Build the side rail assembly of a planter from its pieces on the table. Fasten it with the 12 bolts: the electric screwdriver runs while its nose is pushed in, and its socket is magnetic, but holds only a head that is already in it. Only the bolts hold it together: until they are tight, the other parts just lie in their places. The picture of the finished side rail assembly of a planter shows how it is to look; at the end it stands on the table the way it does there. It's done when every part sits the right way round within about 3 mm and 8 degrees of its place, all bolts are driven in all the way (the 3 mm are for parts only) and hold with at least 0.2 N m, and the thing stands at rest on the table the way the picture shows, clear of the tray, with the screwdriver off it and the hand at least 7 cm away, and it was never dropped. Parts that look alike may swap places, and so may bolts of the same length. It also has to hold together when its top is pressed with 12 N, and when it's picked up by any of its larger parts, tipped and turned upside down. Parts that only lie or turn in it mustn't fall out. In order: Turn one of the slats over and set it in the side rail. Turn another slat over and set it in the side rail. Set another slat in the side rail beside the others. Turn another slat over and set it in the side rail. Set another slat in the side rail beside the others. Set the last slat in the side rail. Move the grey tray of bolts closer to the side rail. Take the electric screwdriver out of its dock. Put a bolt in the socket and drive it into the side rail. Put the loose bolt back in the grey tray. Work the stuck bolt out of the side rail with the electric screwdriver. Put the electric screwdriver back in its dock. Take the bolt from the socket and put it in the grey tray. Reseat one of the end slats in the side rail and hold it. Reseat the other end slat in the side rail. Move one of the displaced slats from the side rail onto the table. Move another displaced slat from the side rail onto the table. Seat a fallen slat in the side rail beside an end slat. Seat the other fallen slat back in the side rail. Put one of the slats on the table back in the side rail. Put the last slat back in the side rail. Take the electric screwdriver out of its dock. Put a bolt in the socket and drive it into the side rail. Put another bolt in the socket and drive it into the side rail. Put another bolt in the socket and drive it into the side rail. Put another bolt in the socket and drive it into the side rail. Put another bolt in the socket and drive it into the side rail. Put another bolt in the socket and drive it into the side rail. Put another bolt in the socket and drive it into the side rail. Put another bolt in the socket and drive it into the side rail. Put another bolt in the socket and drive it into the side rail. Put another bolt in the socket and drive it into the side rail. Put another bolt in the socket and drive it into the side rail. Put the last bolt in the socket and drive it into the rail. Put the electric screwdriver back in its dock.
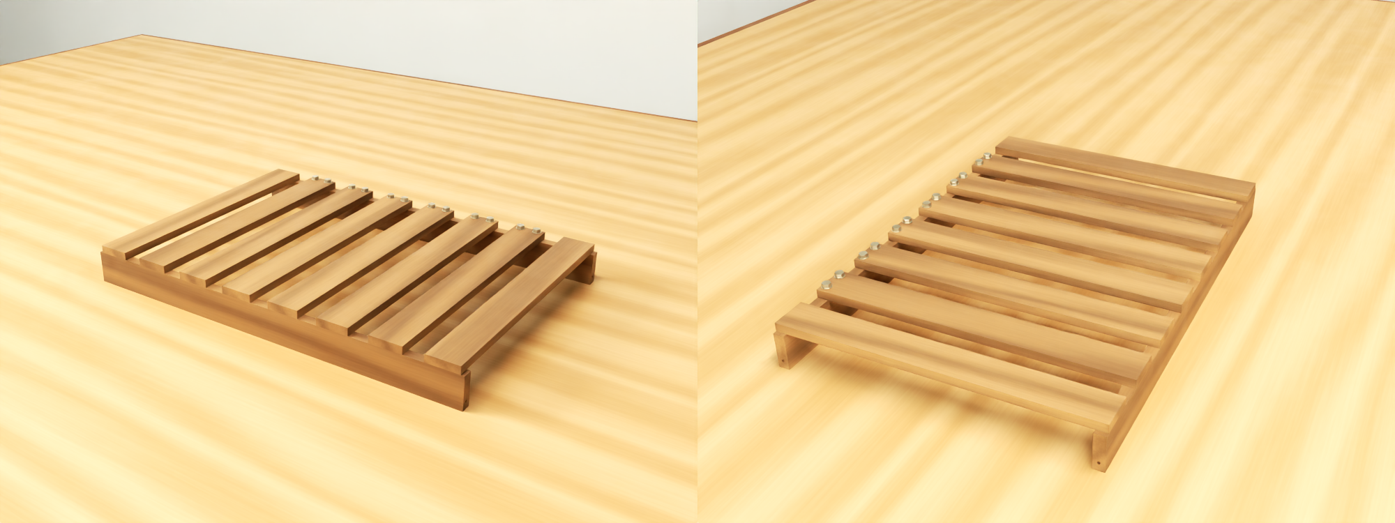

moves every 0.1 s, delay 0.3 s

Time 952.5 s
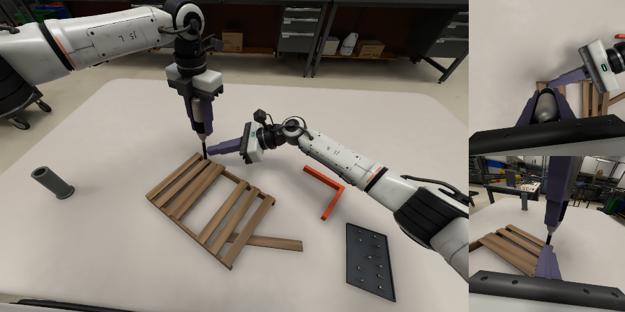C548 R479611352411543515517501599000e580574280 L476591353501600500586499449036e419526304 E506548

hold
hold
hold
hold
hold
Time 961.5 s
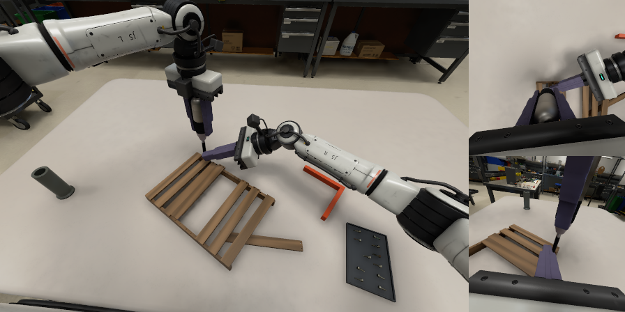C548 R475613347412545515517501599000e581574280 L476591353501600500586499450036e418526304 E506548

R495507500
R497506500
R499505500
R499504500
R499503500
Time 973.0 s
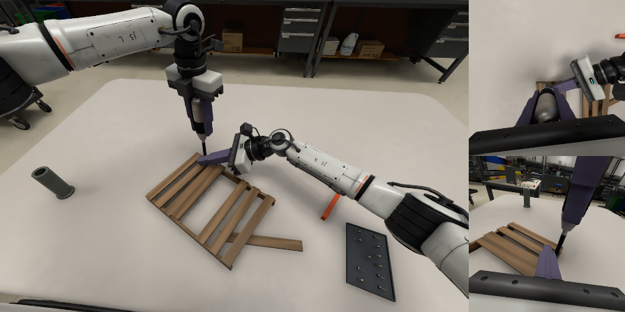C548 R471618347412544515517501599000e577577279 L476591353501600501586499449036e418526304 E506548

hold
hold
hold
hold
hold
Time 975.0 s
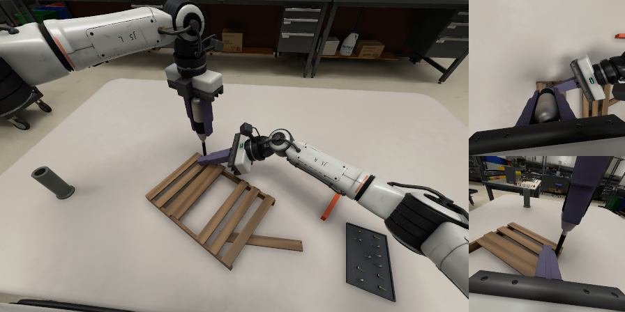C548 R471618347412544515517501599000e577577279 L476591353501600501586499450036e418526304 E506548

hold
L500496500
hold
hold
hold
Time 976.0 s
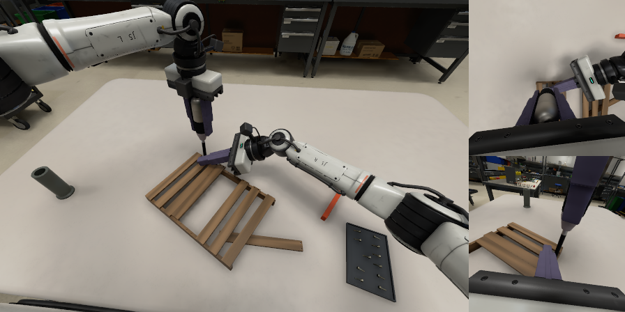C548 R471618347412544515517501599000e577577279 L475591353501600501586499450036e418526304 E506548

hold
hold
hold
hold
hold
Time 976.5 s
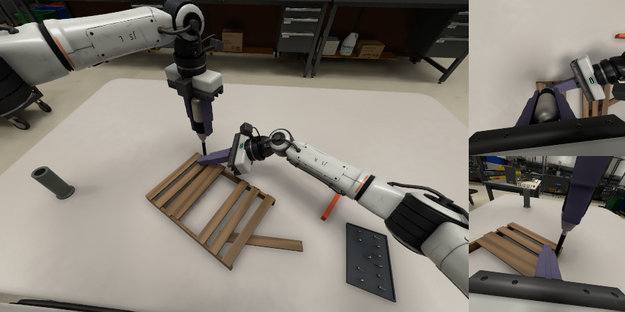C548 R471618347412544515517501599000e577577279 L476591353501600500586499449036e418526304 E506548

hold
hold
hold
hold
hold
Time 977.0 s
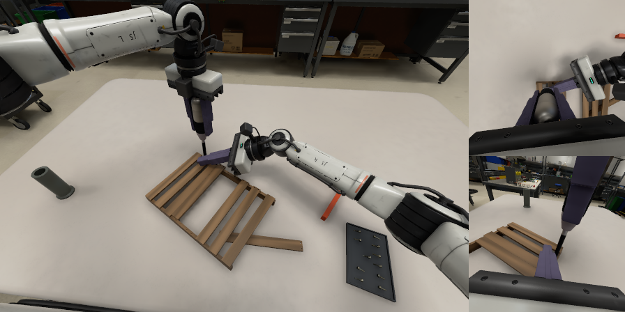C548 R471618347412544515517501599000e577577279 L476591353501600500586499450036e418526304 E506548

hold
hold
hold
hold
hold
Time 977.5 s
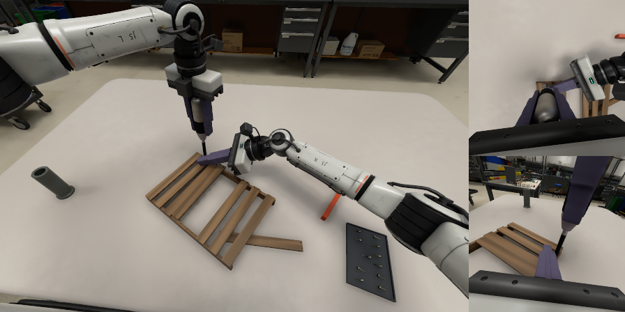C548 R471618347412544515517501599000e577577279 L476591353501600500586499450036e418526304 E506548

hold
hold
hold
hold
hold
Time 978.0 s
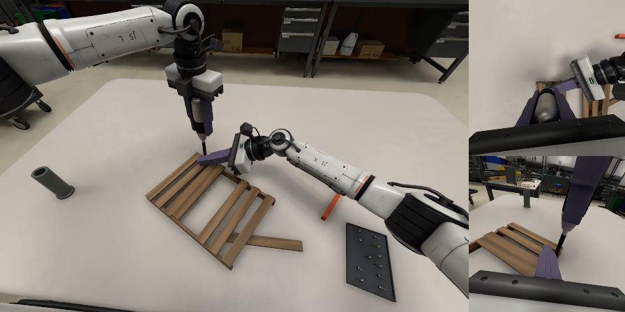C548 R471618347412544515517501599000e577577279 L476591353501600500586499450036e418526304 E506548

hold
hold
hold
hold
hold
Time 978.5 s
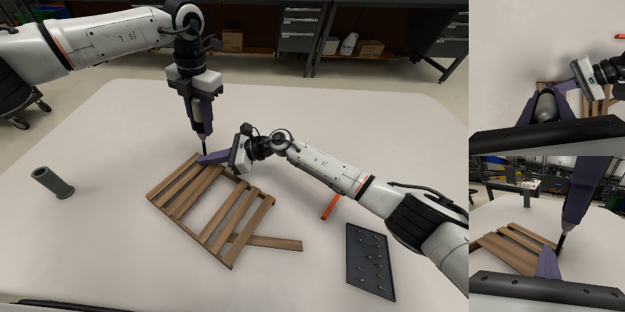C548 R471618347412544515517501599000e577577279 L476591353501600500586499450036e418526304 E506548

hold
hold
hold
hold
hold
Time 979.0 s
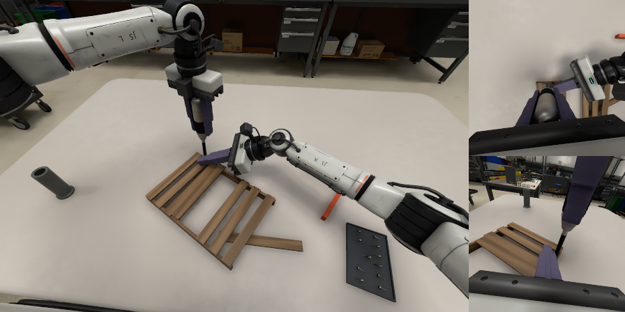C548 R471618347412544515517501599000e577577279 L476591353501600500586499449036e418526304 E506548

hold
hold
hold
hold
hold
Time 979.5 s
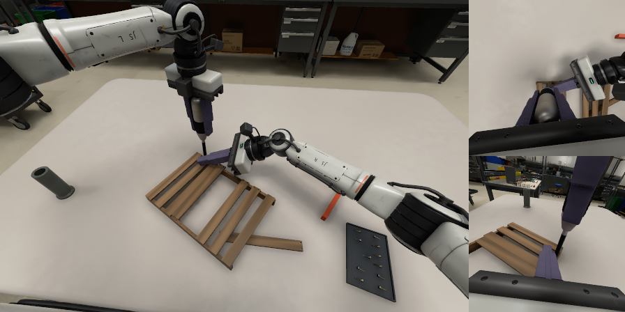C548 R471618347412544515517501599000e577577279 L476591353501600500586499449036e418526304 E506548

hold
hold
hold
hold
hold
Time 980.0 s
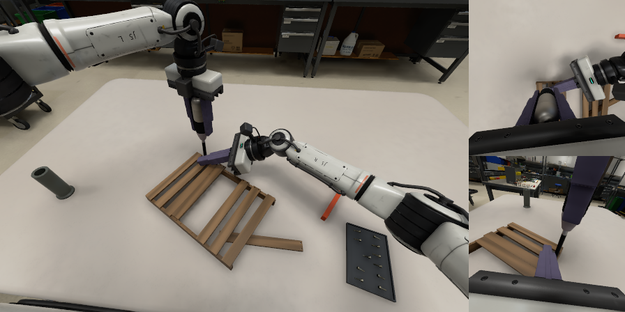C548 R471618347412544515517501599000e577577279 L476591353501600500586499450036e418526304 E506548

hold
hold
hold
hold
hold
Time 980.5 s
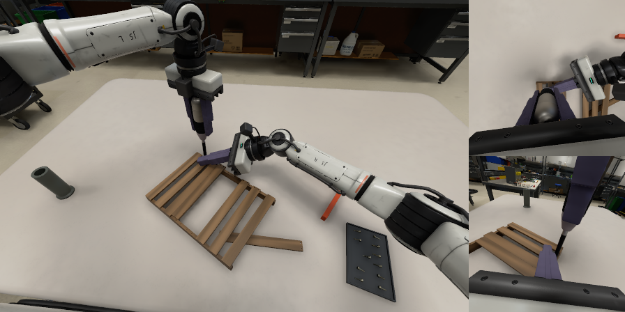C548 R471618347412544515517501599000e577577279 L476591353501600500586499450036e418526304 E506548

R501508499
R501509499
R501510499
R501511498
R502511498
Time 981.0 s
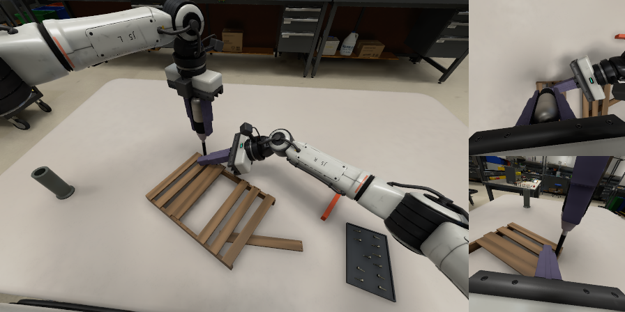C548 R471618347411544515517501599000e577577279 L476591353501600501586499450036e418526304 E506548

hold
L501496499500500499500
L501496500500500500500
L501496501498500500500
L500496502498500499500
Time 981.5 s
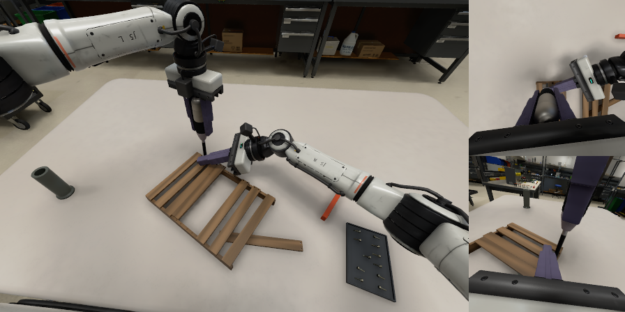C548 R471618347411544515517501599000e577577279 L476591353501600501586499450036e418526304 E506548

L499496502497500497500
L497496501498500496500
R502512498 L496496499500500495500
L497497497502499496500
L500497495504499498500
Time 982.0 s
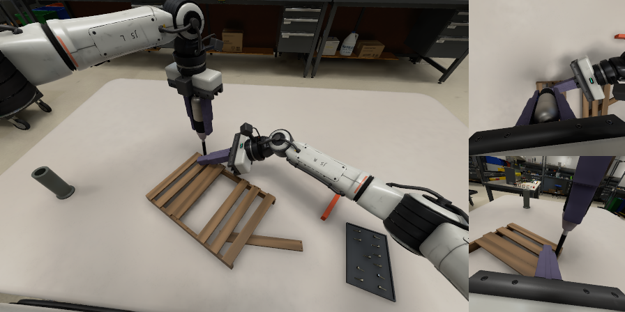C548 R471618347411543515517501599000e577577279 L475591353502600499586498449036e419526304 E506548

L502497495504500500500
L504497497502500501500
L505497499501500503500
L506497500499500503500
L503496503498500502500
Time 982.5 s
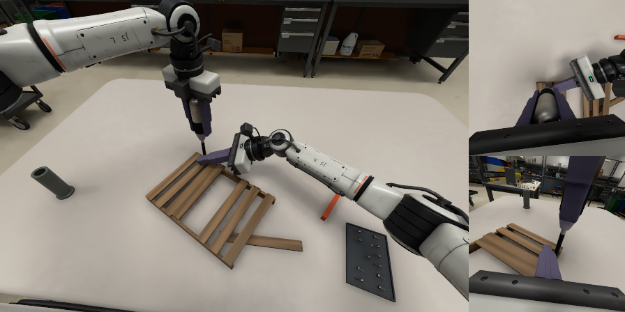C548 R471618347411543515517501599000e577577279 L475591352502600503586500450036e415526303 E506548

L501496504496501501500
L499496504496501499500
L496496503497500496500
L494496501499499494500
L494496498501499495500
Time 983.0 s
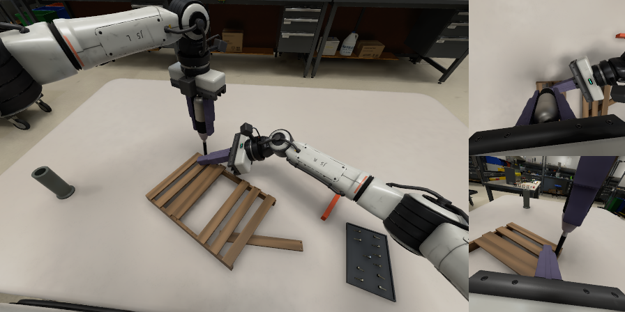C548 R471618347411543515517501599000e577577279 L477591353499600498586500449036e421526305 E506548

L497497495503500497500
L499497494504500499500
L501497495503500501500
L503498496502500502500
L503498498500500503500
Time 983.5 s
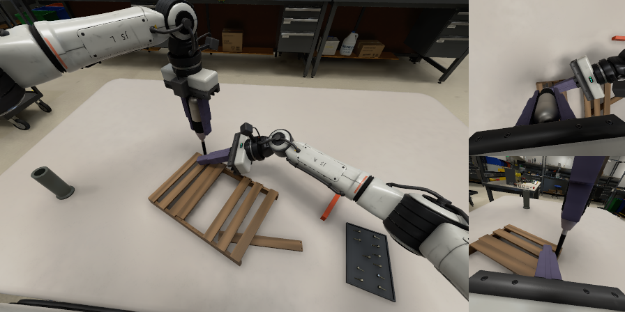C548 R471618347411543515517501599000e577577279 L475590353504600502586497449036e415527303 E506548

L504498500498500504500
L503496503498500503500
L501496504497500501500
L499496504496500499500
L497496503497500497500
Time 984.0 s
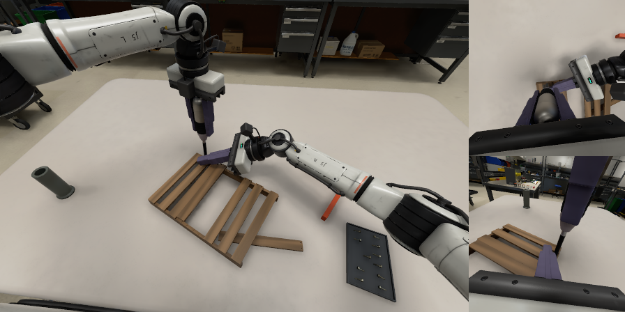C548 R471618347411543515517501599000e577577279 L476591352500600501586500450036e419526304 E506548

L495496501499500495500
L495496498501500495500
L497497495502500497500
L499497494504500499500
L500496495504499500500
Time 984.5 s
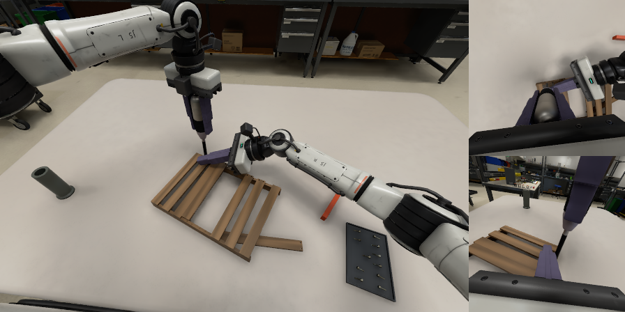C548 R471618348411543515517501599000e577577279 L475591354504600499586496449036e419527304 E506548

L502497497502499502500
L504498499500500504500
L504497501498500504500
L503495503498500503500
L501496503497501501500
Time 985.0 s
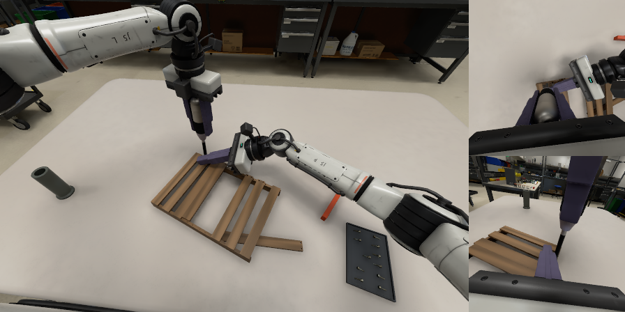C548 R471618347411543515517501599000e577577279 L476591352502600503587500450036e416526303 E506548

L498496503496501499500
L496495503497500497500
L495496500499499495500
L495496498501499495500
L497497496502500497500
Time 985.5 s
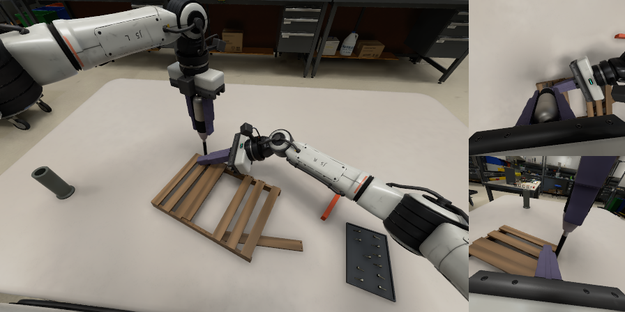C548 R471618347411543515517501599000e577577279 L476591354501600498586498449036e421527305 E506548

L499497494504500499500
L501497494504500501500
L503497496503500502500
L503497499500500502500
L503498501498500502500
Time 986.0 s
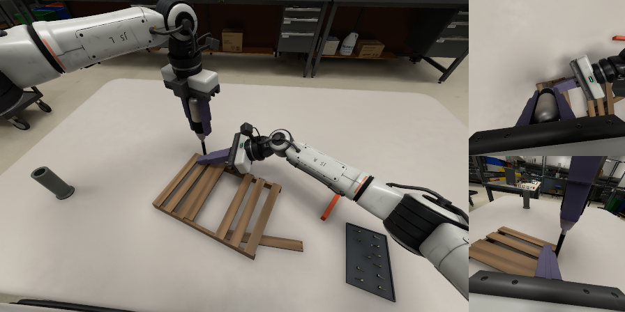C548 R471618347411543515517501599000e577577279 L475590352504600503586498450036e415527303 E506548

L501497501498500501500
L500496500499500499500
L499495499
hold
hold
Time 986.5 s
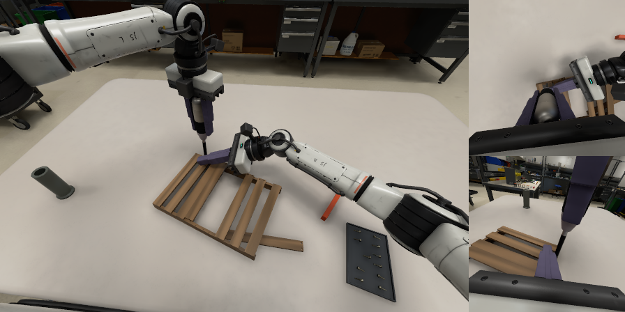C548 R471618347411543515517501599000e577577279 L476591353501600501587499450036e418527304 E506548

hold
hold
hold
hold
hold
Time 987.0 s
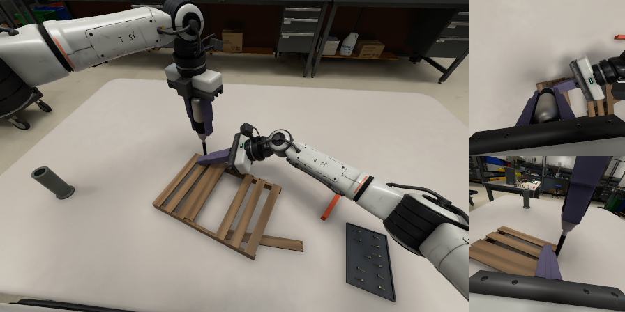C548 R471618347411543515517501599000e577577279 L476591353502600501586499450036e418527304 E506548

hold
hold
hold
hold
hold
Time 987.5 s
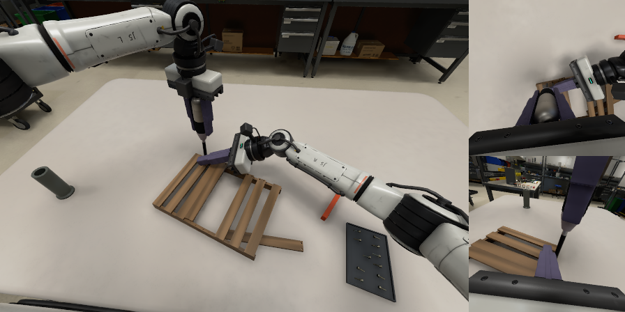C548 R471618347411543515517501599000e577577279 L476591353502600501586499450036e418527304 E506548

hold
hold
hold
hold
hold
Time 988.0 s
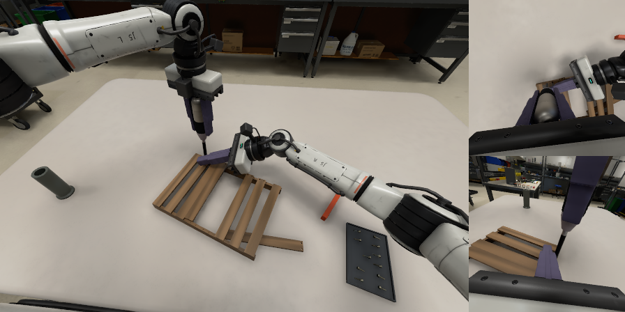C548 R471618347411543515517501599000e577577279 L476591353502600501586499450036e418527304 E506548

hold
hold
hold
hold
hold
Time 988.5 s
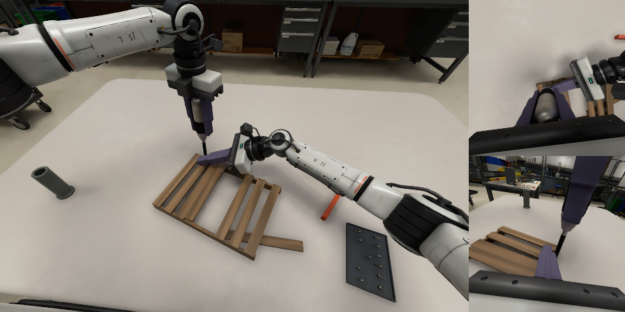C548 R471618347411543515517501599000e577577279 L476591353502600501586499450036e418527304 E506548

hold
hold
hold
hold
hold
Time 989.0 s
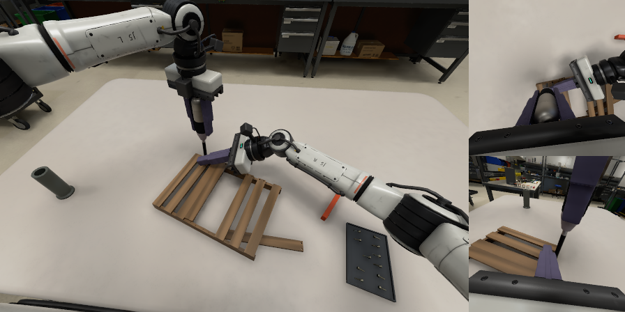C548 R471618347411543515517501599000e577577279 L476591353502600501586499450036e418527304 E506548

hold
hold
hold
hold
hold
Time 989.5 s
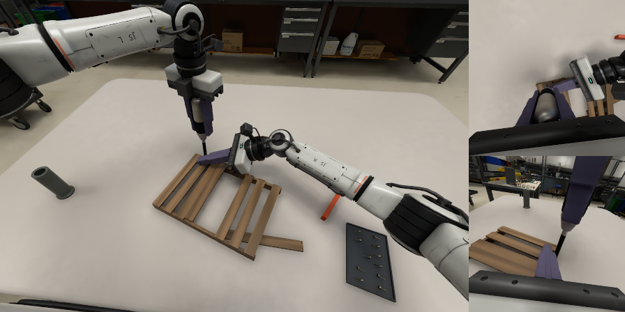C548 R471618347411543515517501599000e577577279 L476591353502600501586499450036e418527304 E506548

hold
hold
hold
hold
hold
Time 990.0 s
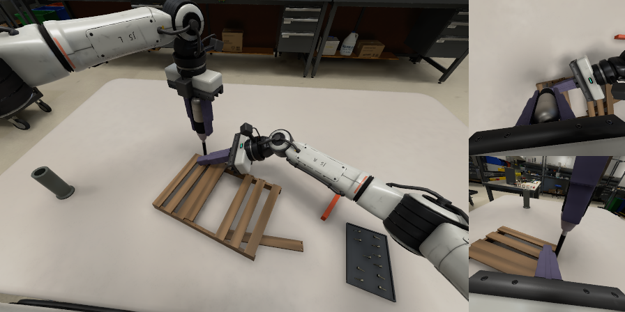C548 R471618347411543515517501599000e577577279 L476591353502600501586499450036e418527304 E506548

hold
hold
hold
hold
hold
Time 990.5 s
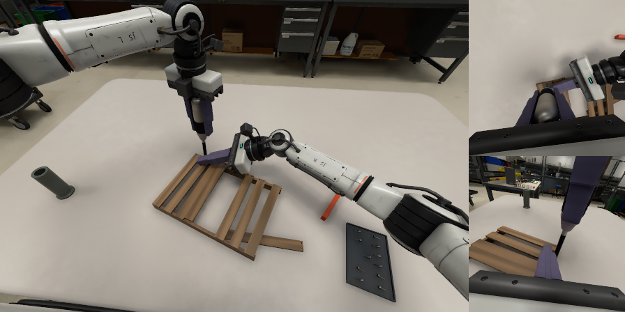C548 R471618347411543515517501599000e577577279 L476591353502600501586499450036e418527304 E506548

hold
hold
hold
hold
hold
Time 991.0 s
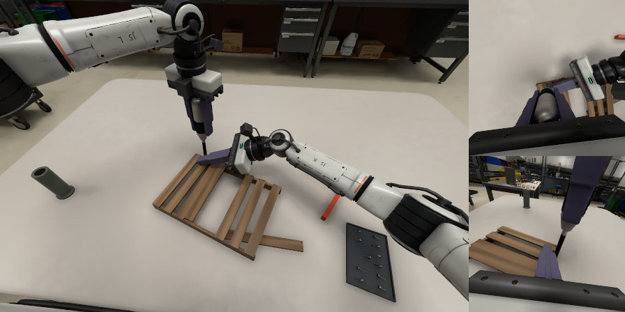C548 R471618347411543515517501599000e577577279 L476591353502600501586499450036e418527304 E506548

hold
hold
hold
hold
hold
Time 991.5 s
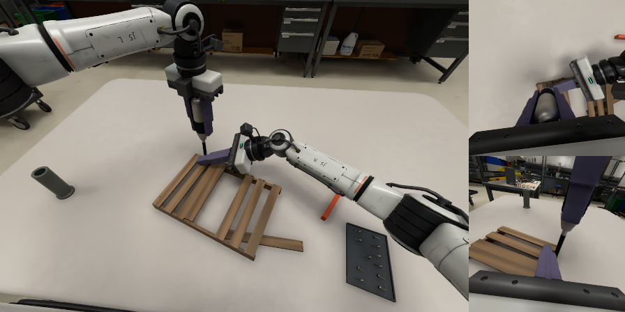C548 R471618347411543515517501599000e577577279 L476591353502600501586499450036e418527304 E506548

hold
hold
hold
hold
hold
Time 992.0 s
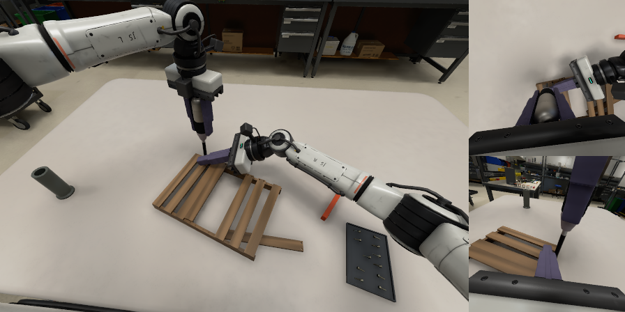C548 R471618347411543515517501599000e577577279 L476591353502600501586499450036e418527304 E506548

hold
hold
hold
hold
hold
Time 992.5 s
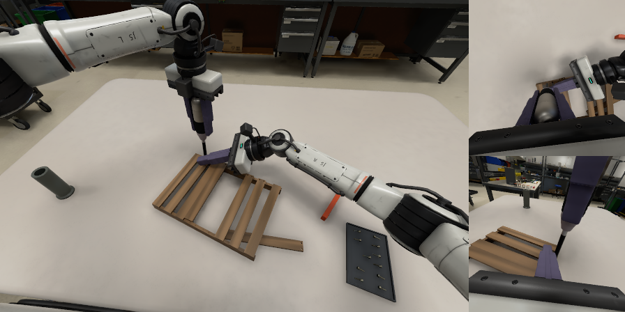C548 R471618347411543515517501599000e577577279 L476591353501600501586499450036e418527304 E506548

hold
hold
hold
hold
hold
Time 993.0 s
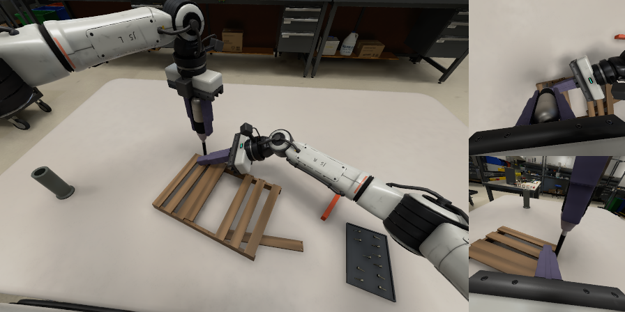C548 R471618347411543515517501599000e577577279 L476591353501600501586499450036e418527304 E506548

hold
hold
hold
hold
hold
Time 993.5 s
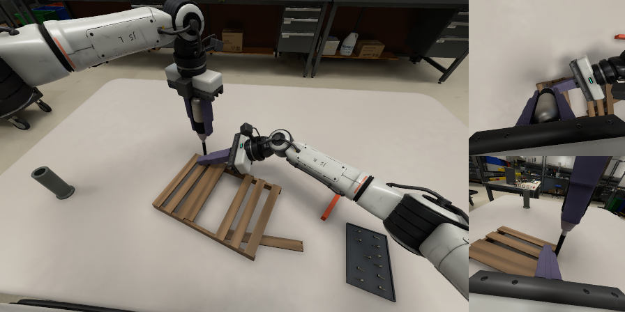C548 R471618347411543515517501599000e577577279 L476591353501600501586499450036e418527304 E506548

hold
hold
hold
hold
hold
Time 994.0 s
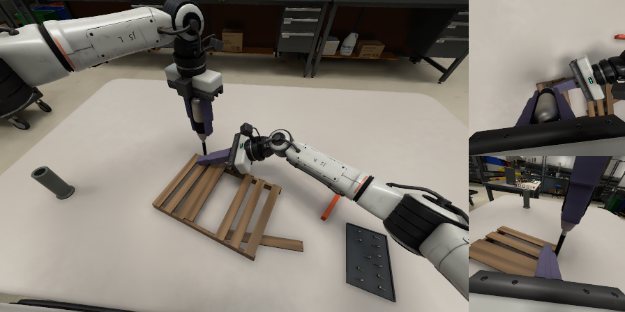C548 R471618347411543515517501599000e577577279 L476591353502600500586499450036e418527304 E506548

hold
hold
hold
hold
hold
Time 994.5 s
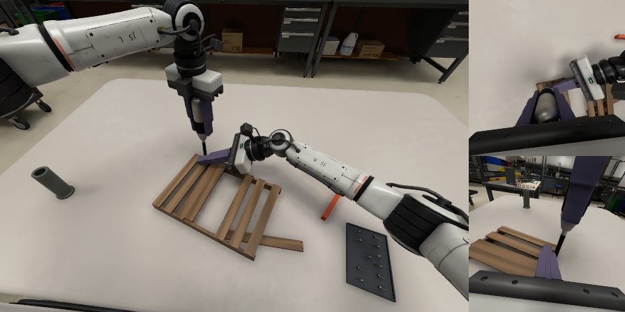C548 R471618347411543515517501599000e577577279 L476591353501600500586499450036e418527304 E506548

hold
hold
hold
hold
hold
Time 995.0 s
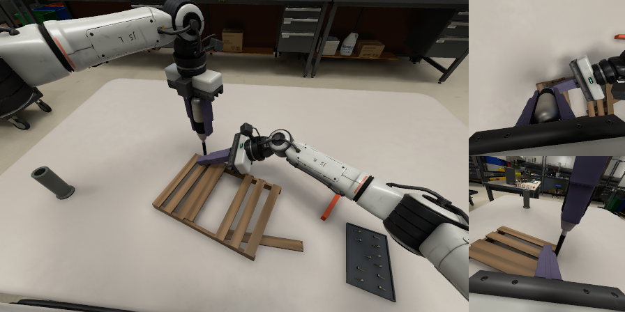C548 R471618347411543515517501599000e577577279 L476591353501600500586499450036e418527304 E506548

hold
hold
hold
hold
hold
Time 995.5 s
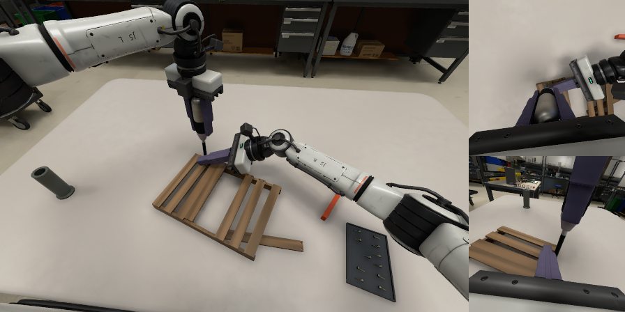C548 R471618347411543515517501599000e577577279 L476591353501600500586499450036e418527304 E506548

hold
hold
hold
hold
hold
